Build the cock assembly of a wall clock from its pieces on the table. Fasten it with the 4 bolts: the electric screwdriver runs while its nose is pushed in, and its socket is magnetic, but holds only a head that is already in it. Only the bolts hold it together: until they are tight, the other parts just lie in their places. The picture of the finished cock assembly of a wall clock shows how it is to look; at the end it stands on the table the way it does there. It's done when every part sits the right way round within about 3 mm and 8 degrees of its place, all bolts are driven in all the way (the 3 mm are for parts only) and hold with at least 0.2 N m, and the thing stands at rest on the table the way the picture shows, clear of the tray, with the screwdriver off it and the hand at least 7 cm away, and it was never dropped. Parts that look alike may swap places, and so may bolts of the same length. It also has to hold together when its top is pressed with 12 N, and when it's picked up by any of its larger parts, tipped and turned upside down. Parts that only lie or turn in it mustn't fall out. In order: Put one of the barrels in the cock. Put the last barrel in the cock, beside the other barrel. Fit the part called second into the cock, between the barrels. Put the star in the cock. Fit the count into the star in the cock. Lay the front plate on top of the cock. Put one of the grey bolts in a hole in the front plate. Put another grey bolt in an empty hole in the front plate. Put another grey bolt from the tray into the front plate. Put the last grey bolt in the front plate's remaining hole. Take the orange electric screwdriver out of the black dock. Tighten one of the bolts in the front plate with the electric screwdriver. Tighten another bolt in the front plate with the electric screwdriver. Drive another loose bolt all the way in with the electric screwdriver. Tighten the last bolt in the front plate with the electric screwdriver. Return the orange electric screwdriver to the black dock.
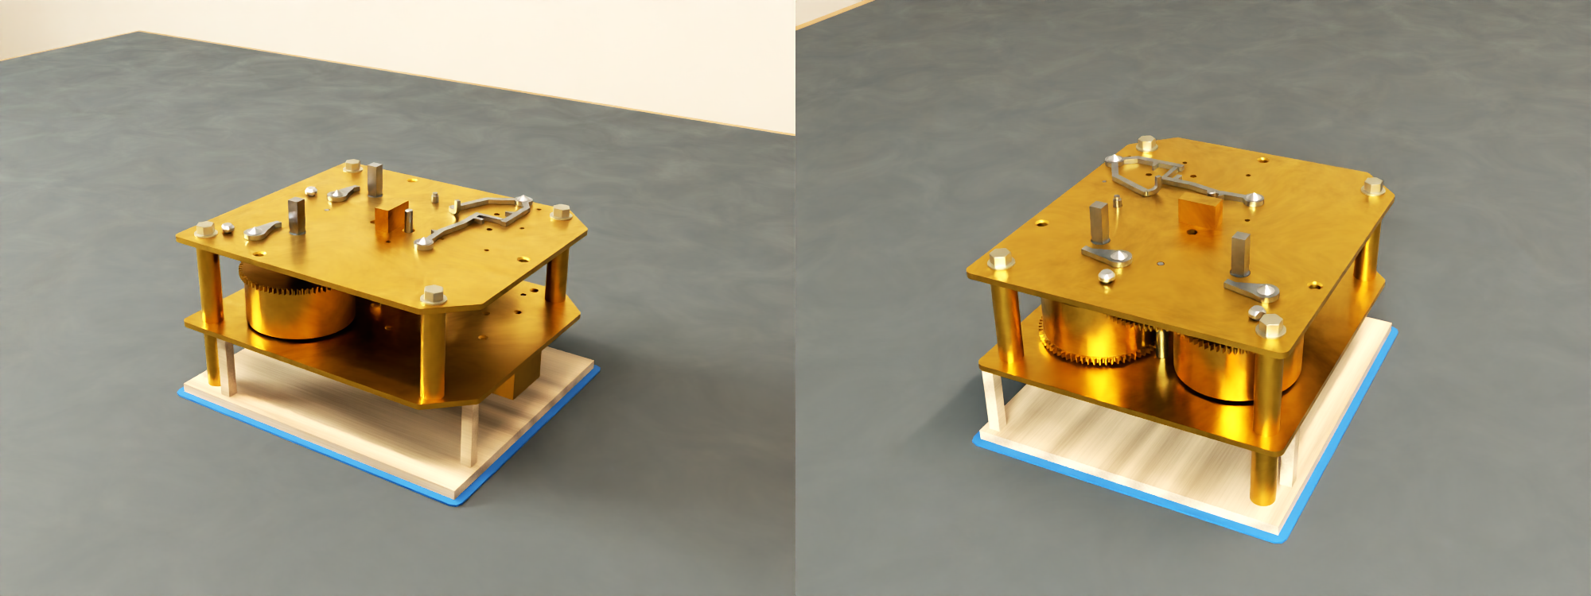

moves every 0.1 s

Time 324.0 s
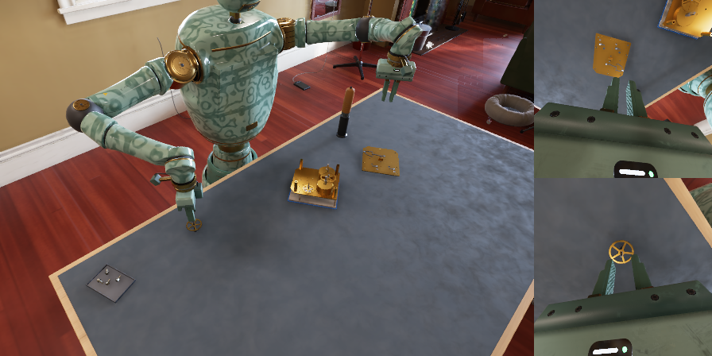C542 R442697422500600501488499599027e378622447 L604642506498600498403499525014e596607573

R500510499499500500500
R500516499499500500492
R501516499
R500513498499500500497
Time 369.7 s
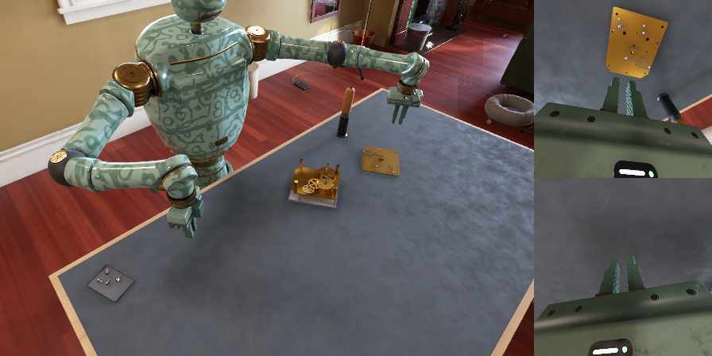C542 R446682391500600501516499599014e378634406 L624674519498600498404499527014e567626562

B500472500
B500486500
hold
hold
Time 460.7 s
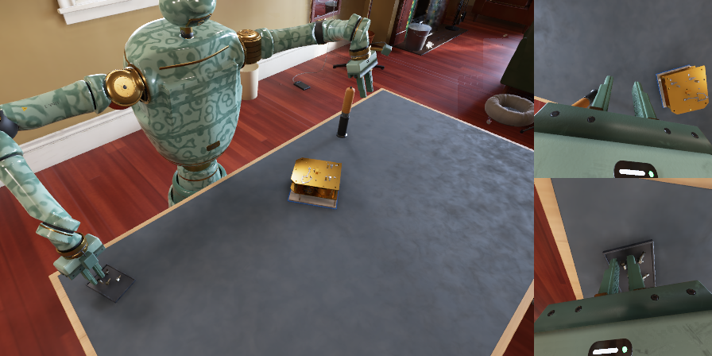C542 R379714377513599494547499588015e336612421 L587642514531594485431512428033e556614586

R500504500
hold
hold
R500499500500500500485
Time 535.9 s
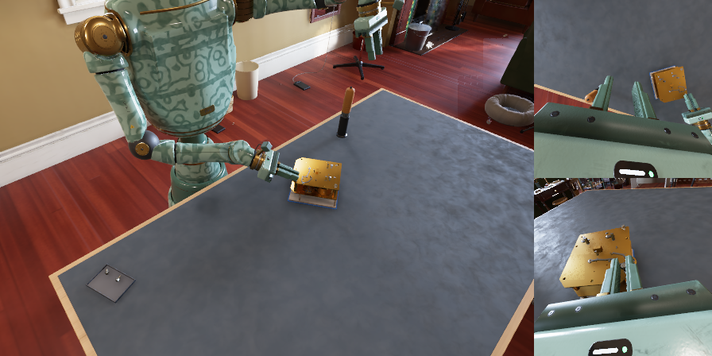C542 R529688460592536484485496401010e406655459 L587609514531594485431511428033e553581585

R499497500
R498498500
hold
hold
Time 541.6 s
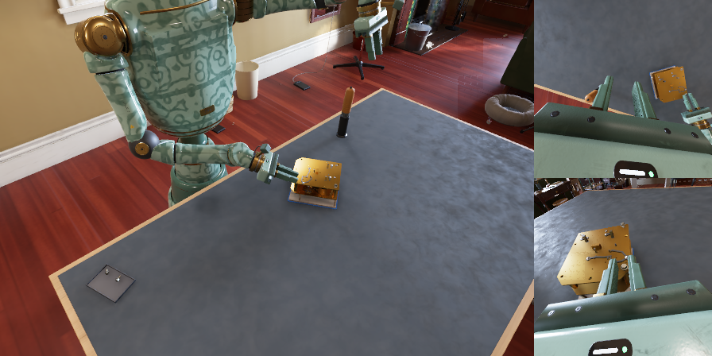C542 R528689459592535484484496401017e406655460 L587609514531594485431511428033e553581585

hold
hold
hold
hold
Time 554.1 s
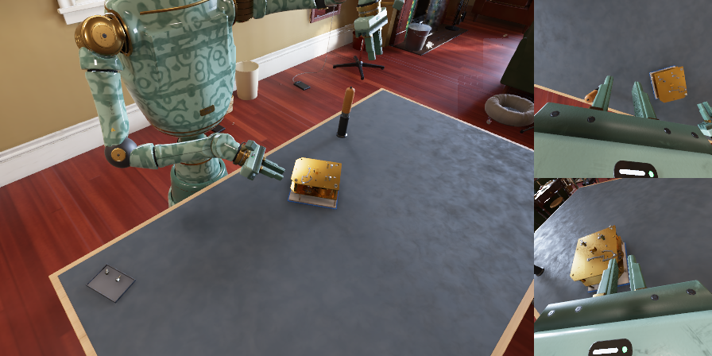C542 R513680451587547487478514404017e393651444 L587609514531594485431511428033e553581585

R459507473516507509500
R458507472516507509500
R458507472515508509500
R459508474515509509500
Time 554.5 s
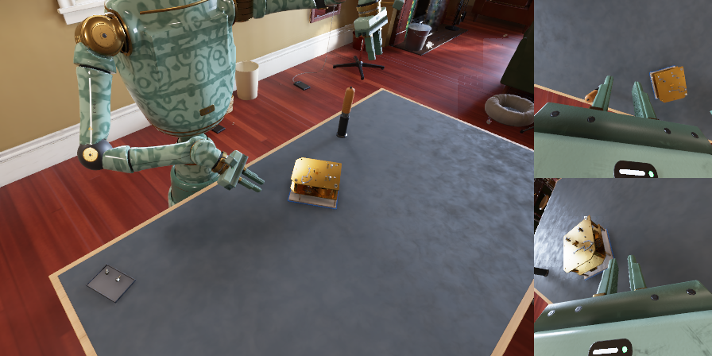C542 R496682439579560491465532412017e379644435 L587609514531594485431511428033e553581585

R460509475515509509504
R460507475514509510500
R459505475514510510497
R458506474513510510500e474477487
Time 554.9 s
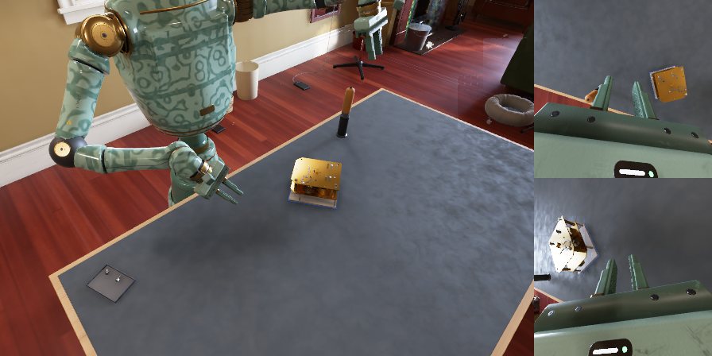C542 R479685429569572494449544426019e368635427 L587609514531594485431511428033e553581585

R457507474513510510500
R458509474513511510500
R460511474512512510500
R462512474511512511500
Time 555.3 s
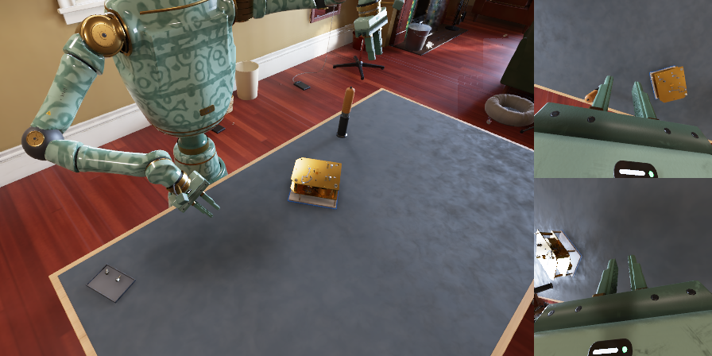C542 R461689418558582499432547444019e358625423 L587609514531594485431511428033e553581585

R463511474511512511500
R461510474511512511500
R459510474510512511500
R458510473509513511500
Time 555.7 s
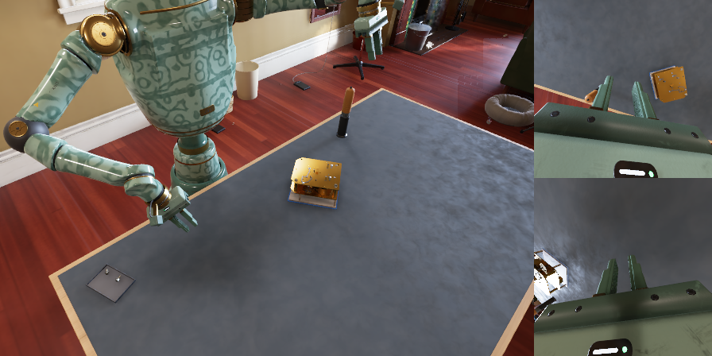C542 R444694407545589503417543465019e353617421 L587609514531594485431511428033e553581585

R458510474508513512500
R458511474508513512500
R459511475508513512500
R459511475507514512500
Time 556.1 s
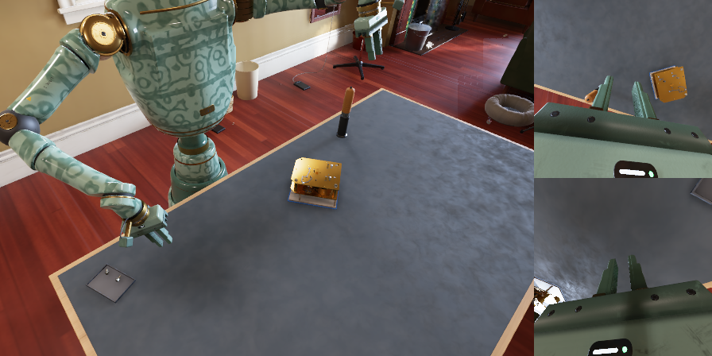C542 R427699396530595508406531487019e350613420 L587609514531594485431511428033e553581585

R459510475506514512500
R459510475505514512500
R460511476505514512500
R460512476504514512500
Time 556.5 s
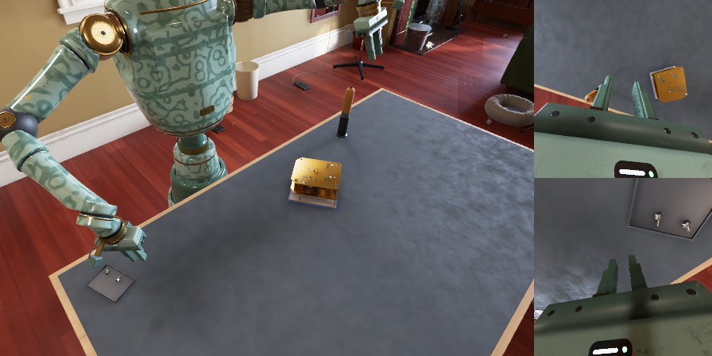C542 R409704386516598511402515510019e350612419 L587608514531594485431511428033e553581585

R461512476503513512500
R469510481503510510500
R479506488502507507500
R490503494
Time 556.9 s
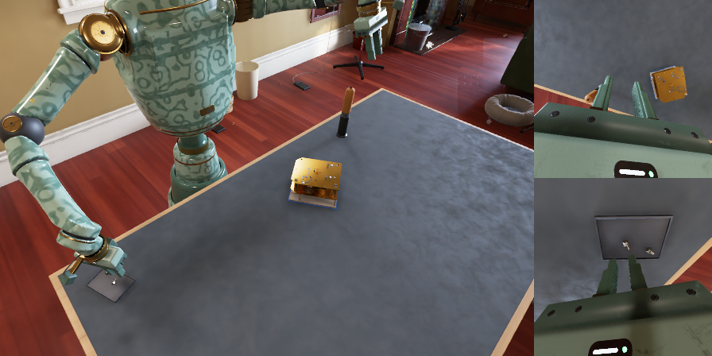C542 R396708377504599515403500525019e354614418 L587609514531594485431511428033e553581585

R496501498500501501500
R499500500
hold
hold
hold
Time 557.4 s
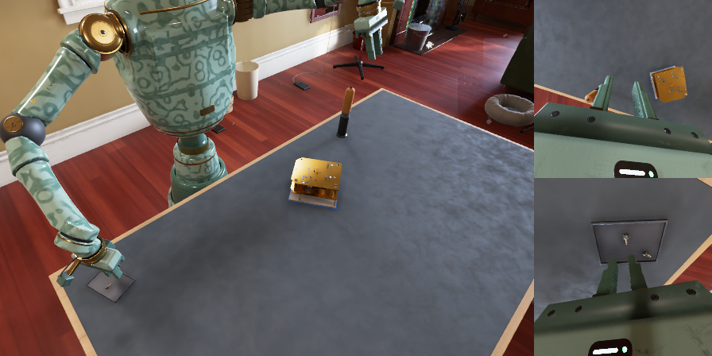C542 R395708377504599515403499526019e354614418 L587609514531594485431511428033e553581585

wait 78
R498499498500502500500
R492499490500506500500
R487499484500509500500
R488500483500509500500
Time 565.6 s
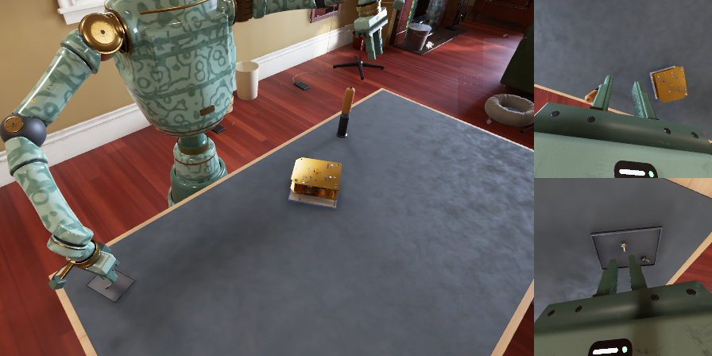C542 R392708373505599515406499533019e355615418 L587609514531594485431511428033e553581585

R491500487499508500500
R496500493
R498500498
hold
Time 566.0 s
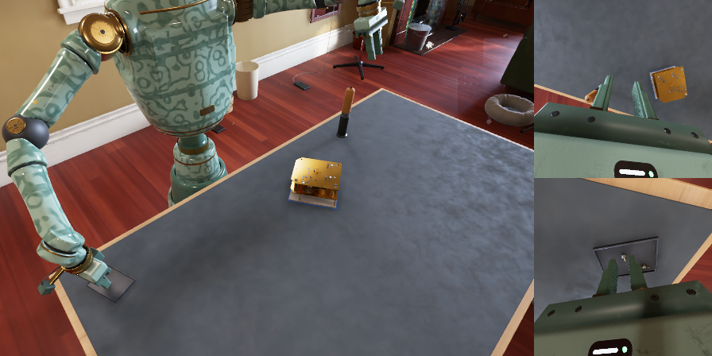C542 R389708370506599514408500540019e356615418 L587609514531594485431511428033e553581585

hold
hold
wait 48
R500499500500500500496
R500501500
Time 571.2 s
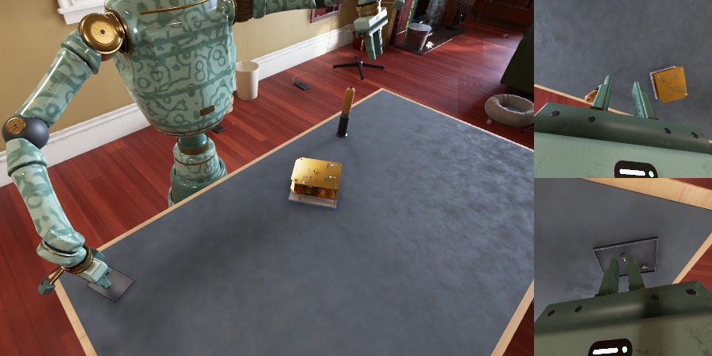C542 R389708370505599514408500540015e356615418 L587609514531594485431511428033e553581585

R500504500
R500506500
R499506499
R499506499
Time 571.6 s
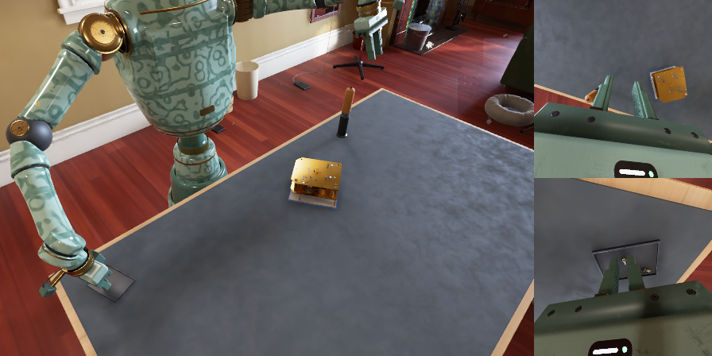C542 R389711369506599514408500540015e357617418 L587609514531594485431511428033e553581585

R500506500
R500505500
R499505500
R499505500
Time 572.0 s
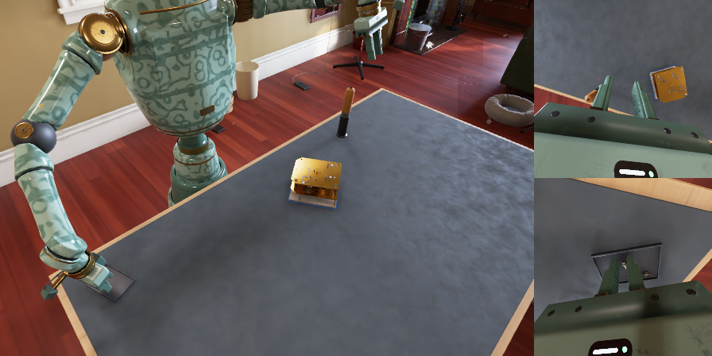C542 R389713369506599514408500540015e359619418 L587609514531594485431511428033e553581585

R500504500
R500504500
R499504500
R499503501
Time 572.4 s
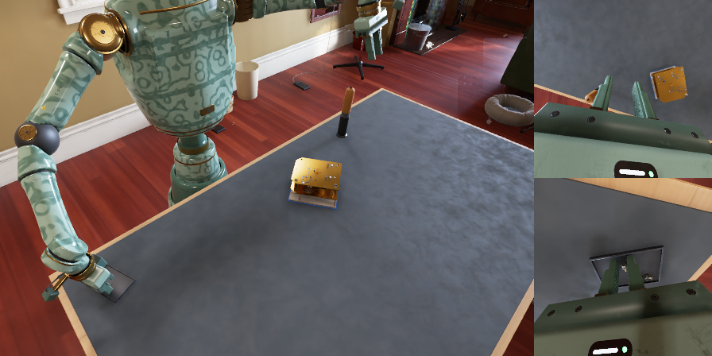C542 R389715369506599514408500540015e360620418 L587609514531594485431511428033e553581585

hold
R500500500
hold
R500500500501500500485
hold
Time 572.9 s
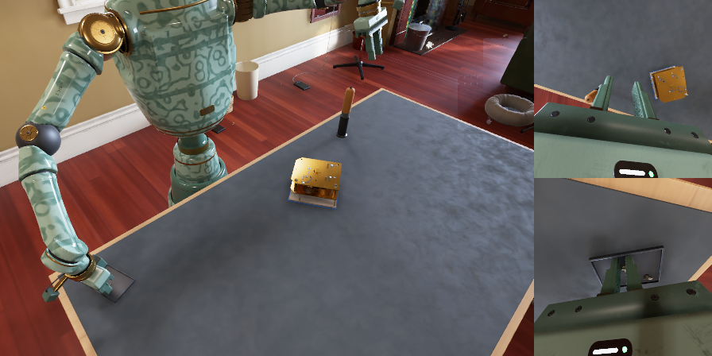C542 R389715369506599514408499540010e361620418 L587609514531594485431511428033e553581585

hold
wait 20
R500499500
R501489500
R502478501499499500500
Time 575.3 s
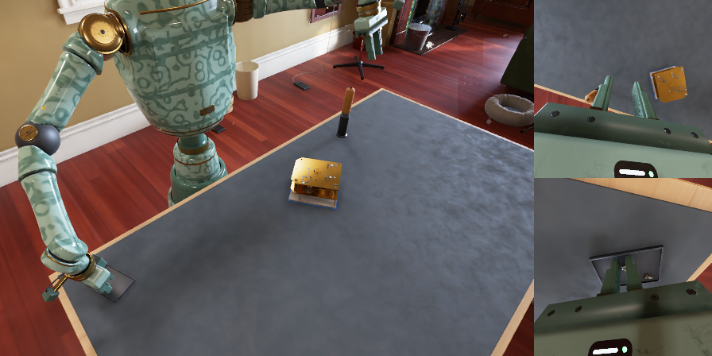C542 R389714369505599514408499540010e360619418 L587609514531594485431511428033e553581585

R507476506499497498500
R514480513500495496500
R525484521499491493500
R534487528498487490500
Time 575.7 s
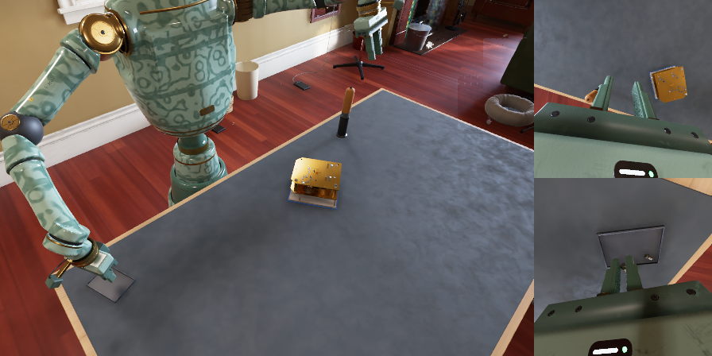C542 R395705374509599513405505532010e352613419 L587609514531594485431511428033e553581585

R538488532498485489500
R538488532498485489500
R540489532497485489500
R542490533496485488500
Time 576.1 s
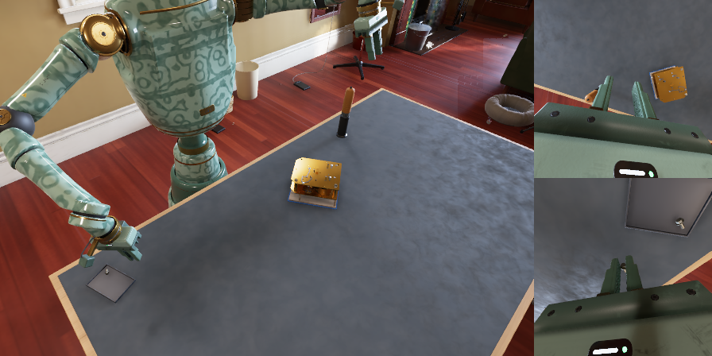C542 R412700387521597512403520511010e348611420 L587609514531594485431511428033e553581585

R543490534496485488500
R542489534495486489500
R541489533494486489500
R539490532494486489500
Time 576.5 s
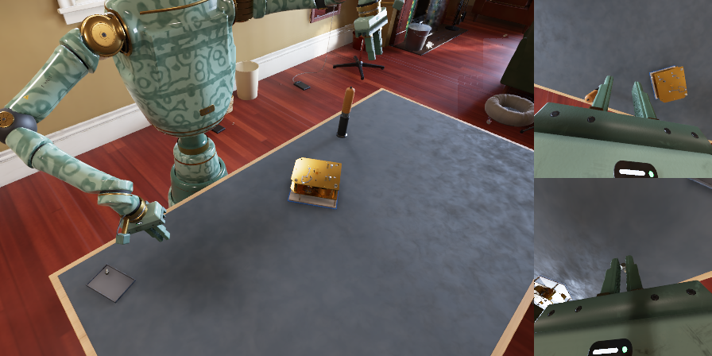C542 R430695402535593510407536488010e349613421 L587609514531594485431512428033e553581585

R539490532494486489500
R540489535493486489500e509511500
R540488535492487489500
R541488535492487489500
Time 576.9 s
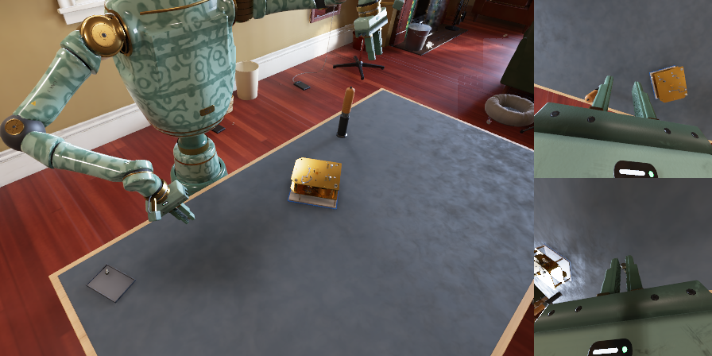C542 R447691416547588508418547465010e352618421 L587609514531594485431512428033e553581585

R541489534492487490500
R540490533491488490500
R540490533490488489500
R541491534490488489500
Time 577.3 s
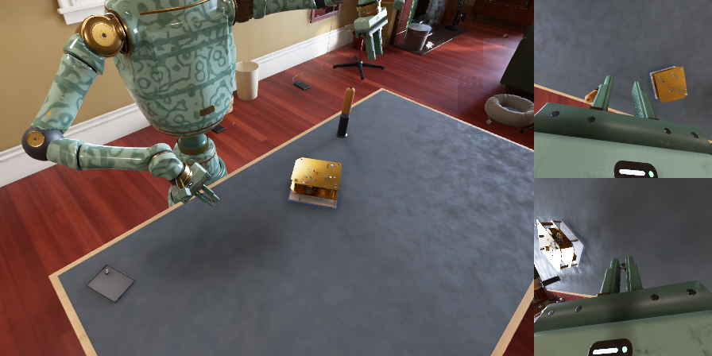C542 R465686430558581507434551445010e360628424 L587609514531594485431512428033e553581585

R542492533489489490500
R542492533489489490500
R540493533489489490500e528526518
R538494533488490490500
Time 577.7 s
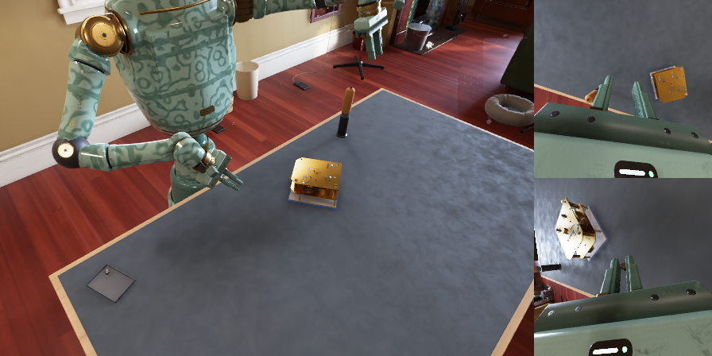C542 R483683444568573505453549427010e372638429 L587609514531594485431512428033e553581585

R538494533487490490500
R538493532487490490500
R538494532487491490500
R538494532487491490500
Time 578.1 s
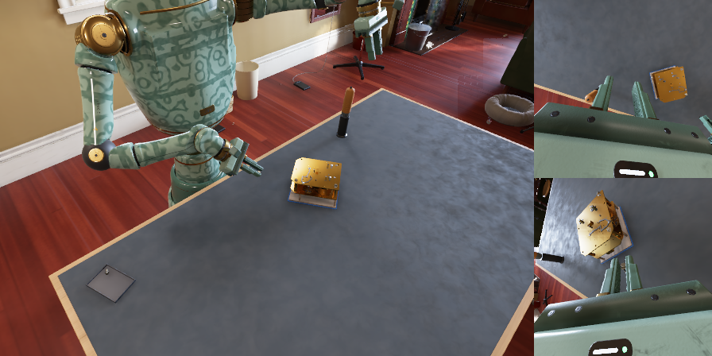C542 R499680458577563503471539413010e386647437 L587609514531594485431512428033e553581585

R538494532487492490500
R538494533486492490500e532512526
R538495533486492490500
R538495532486493491500
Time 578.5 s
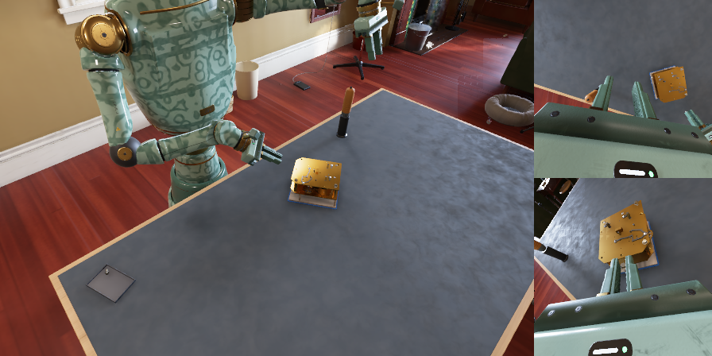C542 R516678472585552501487523404010e400651447 L587609514531594485431512428033e553581585

R538496530485494491500
R537497529485494491500
R530501525488495492500
R522505519491496494500
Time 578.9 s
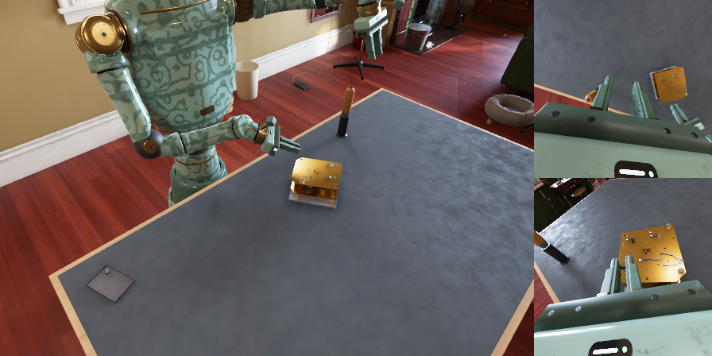C542 R531677484591541498497504400010e413652457 L587609514531594485431512428033e553581585

R511512511494497497500
R504517505
R501519501
R501517501500500500500
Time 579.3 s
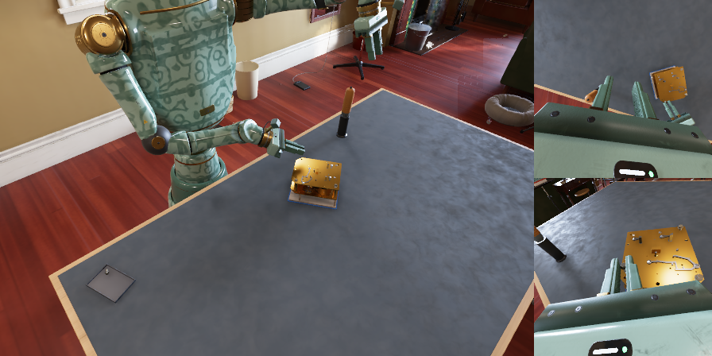C542 R535683488592538499499499400010e416652462 L587609514531594485431512428033e553581585

R500511501
hold
hold
hold
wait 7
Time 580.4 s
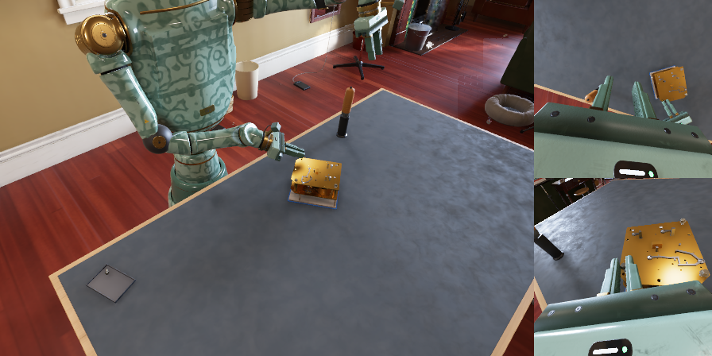C542 R535686488592538499499499400010e416653464 L587609514531594485431511428033e553581585

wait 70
R500501501500500499500
R500503503500500498500
R500504504
R499504503
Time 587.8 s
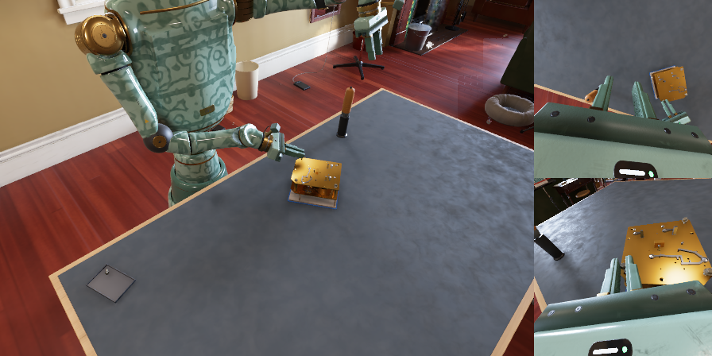C542 R535687489593537499499499400010e416653466 L587609514531594485431511428033e553581585

R500503501
R500503500
hold
hold
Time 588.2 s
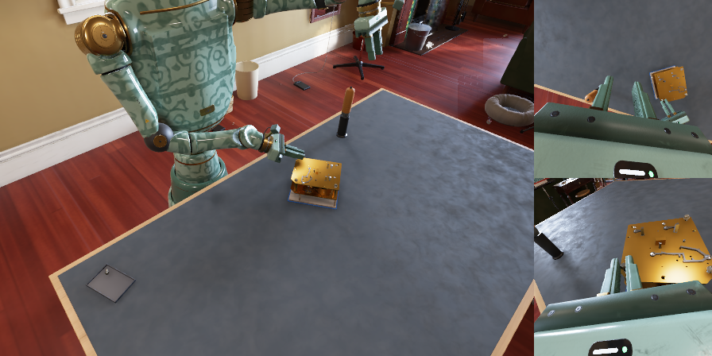C542 R535688489593537499499498400010e416654467 L587609514531594485431511428033e553581585

R500500500
hold
R500500500
hold
R500501500
R499501499
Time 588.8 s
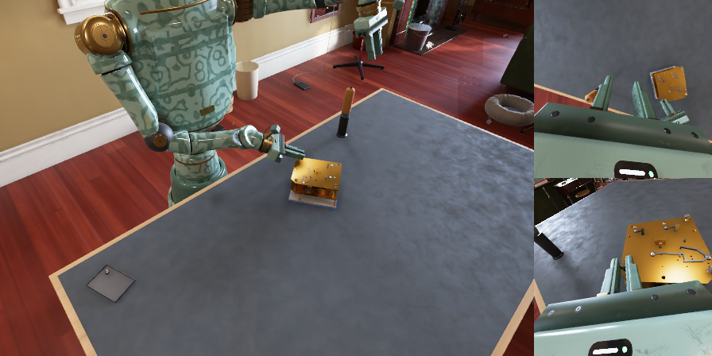C542 R535688489593536499499499400010e416654467 L587608514531594485431511428033e553581585

R499501499
R500501500
R500502500
R499503500
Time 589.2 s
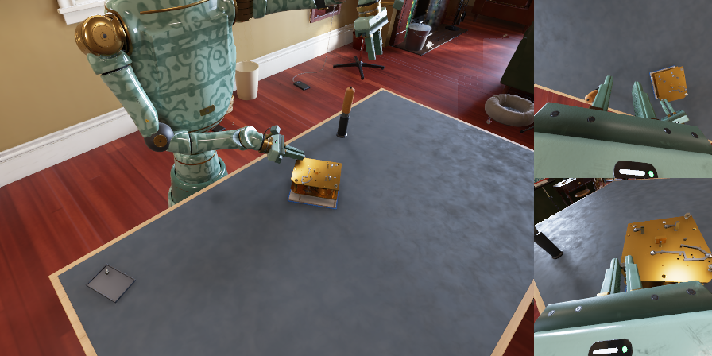C542 R535689489593537499499499400010e416654467 L587609514531594485431511428033e553581585

hold
R500501500
hold
hold
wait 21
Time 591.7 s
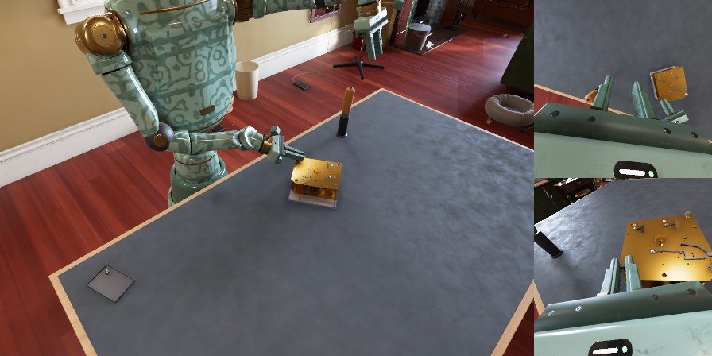C542 R535690489593537499499499400010e416654468 L587609514531594485431511428033e553581585

hold
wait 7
R499500500499500500514
R499500500499500500507
hold
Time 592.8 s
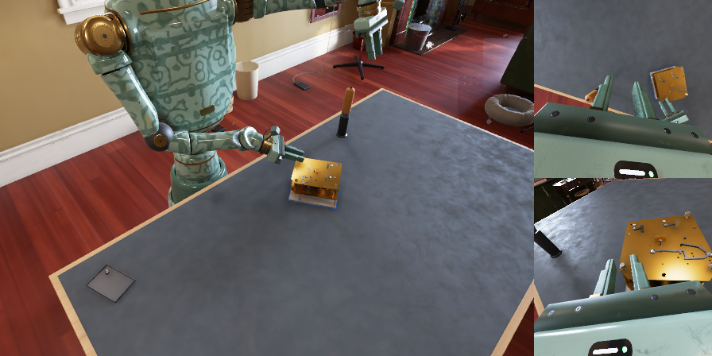C542 R535690489593537498499498400017e416654468 L587609514531594485431511428033e553581585

hold
hold
hold
hold
hold
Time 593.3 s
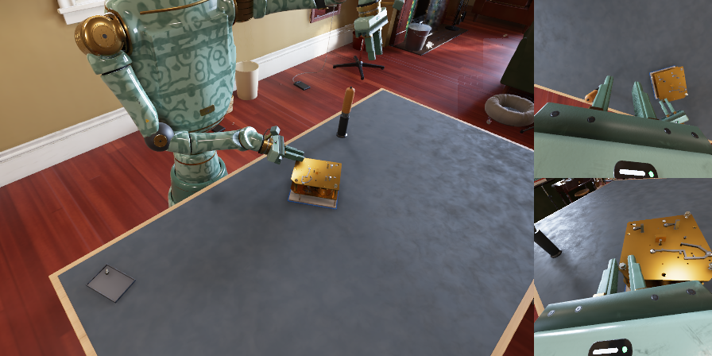C542 R535690489593537498499498400017e416654468 L587609514531594485431511428033e553581585

R500499500
hold
hold
hold
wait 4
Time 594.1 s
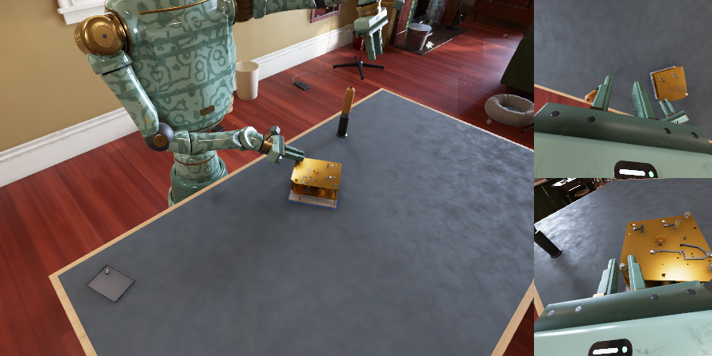C542 R535690489593537498499498400017e416654468 L587609514531594485431511428033e553581585

hold
hold
hold
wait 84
R499492500e497502500
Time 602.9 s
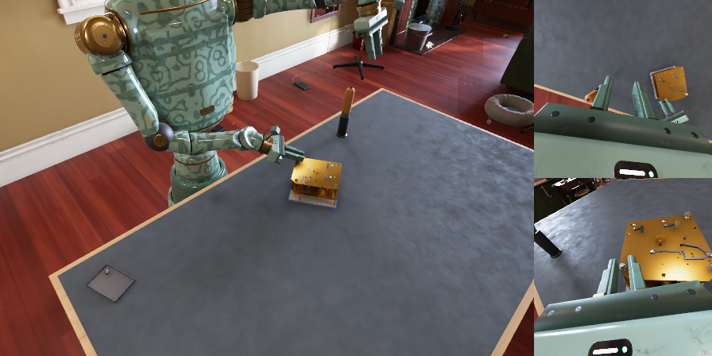C542 R535690489593537498499498400017e416654468 L587609514531594485431511428033e553581585

R496481500
R495475499
R495474497501500500500
R489482493503501502500
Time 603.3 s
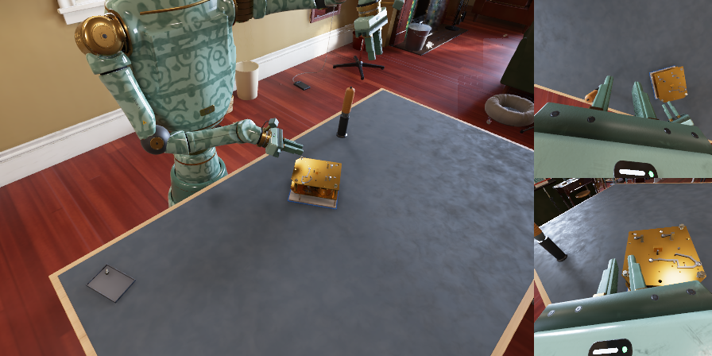C542 R534681489593537499499498400017e414654463 L587608514531594485431511428033e553581585

R479493485505502505500
R469500477507502508500
R461503470509503509500
R457505468510504510500
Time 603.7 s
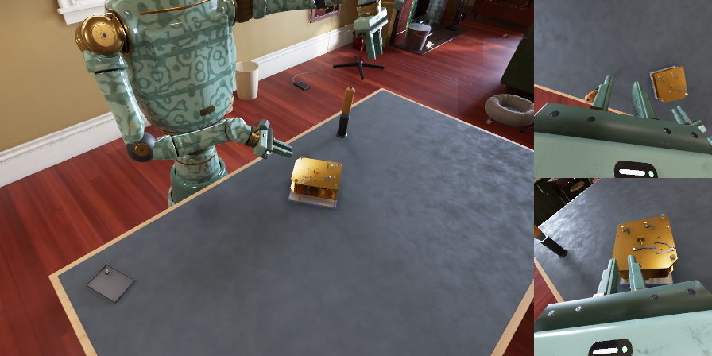C542 R521680480589546500496508400017e404653452 L587609514531594485431511428033e553581585

R456506468510504511500
R457505468509504511500
R458506468509505511500
R457508469509505512500e467485476
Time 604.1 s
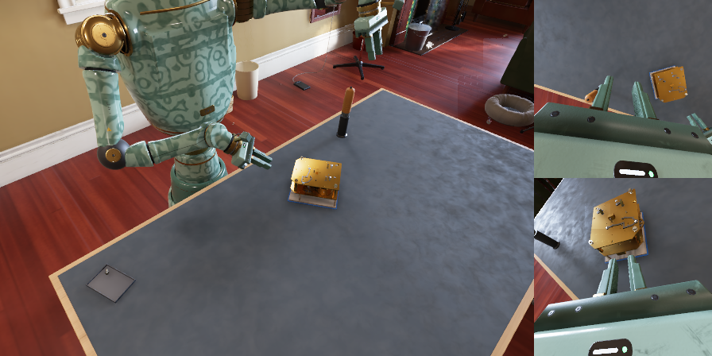C542 R503682467580559502487520403017e390648439 L587609514531594485431511428033e553581585

R457509470509505512504
R457508470509506512500
R458507468509506512497
R458506467508506511500
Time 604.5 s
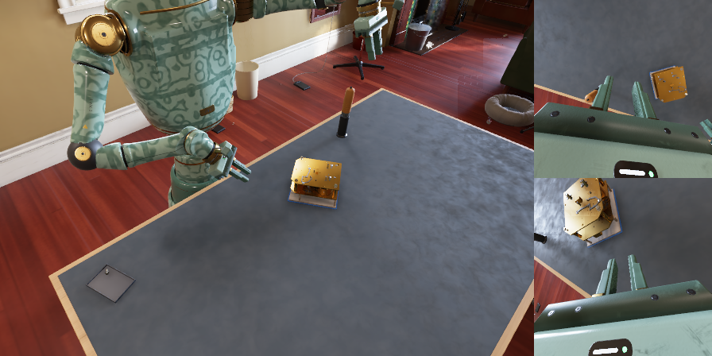C542 R485685454569572505475530408019e376640430 L587609514531594485431511428033e553581585

R457505467508507511500
R457506468507507512500
R456507468507507512500
R456510467507508512500
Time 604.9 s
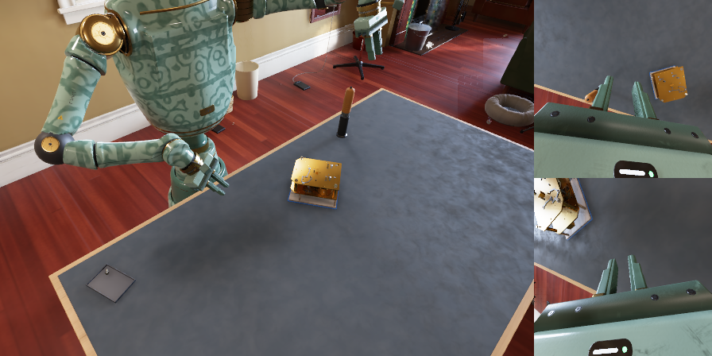C542 R466688441557582507461534414019e364628422 L587609514531594485431511428033e553581585

R457511466506508512500e477476493
R458511466506508512500
R457509466506508512500
R456508467505508512500
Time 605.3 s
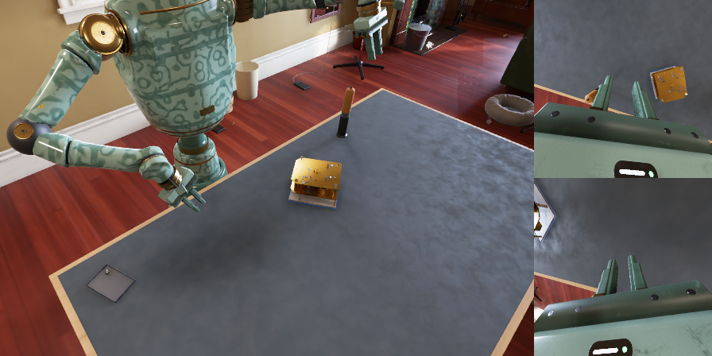C542 R448692427544589509446534423019e355617419 L587609514531594485431511428033e553581585

R456508468504508512500
R456509468504509512500
R457510469504509512500
R457511469504509512500
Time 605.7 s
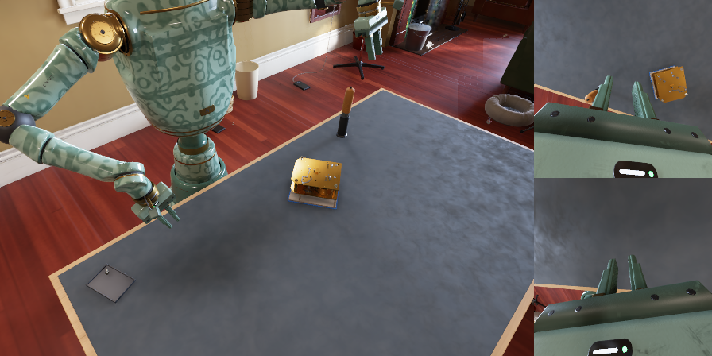C542 R430696413529595510431528433019e349609419 L587609514531594485431511428033e553581585

R458511469503508512500
R457511468502508512500
R455510468502509512500
R455510468502509512500
